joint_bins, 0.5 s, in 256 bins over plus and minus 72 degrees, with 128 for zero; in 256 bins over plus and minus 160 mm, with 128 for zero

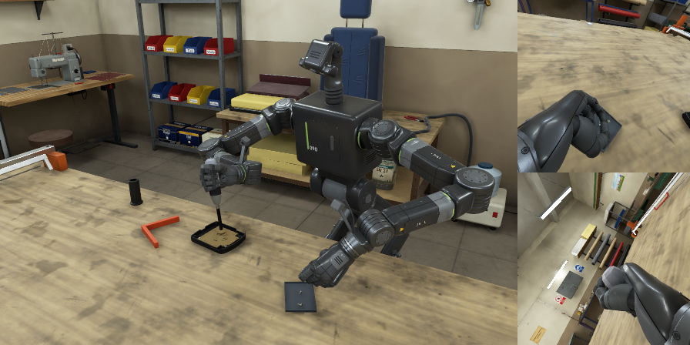R joints 75 23 -79 107 148 72 4, 612 17 270, 68 69 26, 70 -71 3, 0, tips 36 65 102, 20 37 70, 6 35 70, -9 30 67, -21 29 65. L joints 63 76 -64 102 94 -35 48, 534 308 57, 5 -71 -71, -96 -22 16, 0, tips 19 -39 106, 20 -51 108, 6 -45 63, -10 -43 56, -22 -42 51. Torso joints 184. Base. Camera 1239 922 734, -62 -69 -39, -74 67 -2

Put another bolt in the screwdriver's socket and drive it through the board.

123 123 129 125 118 118 144 0 128 128 128 128 128 128 128 128 128 128 128 128 128 128 128 124 118 136 111 166 109 92 0 128 128 128 128 128 128 128 128 128 128 128 128 128 128 128 128 128 128 128
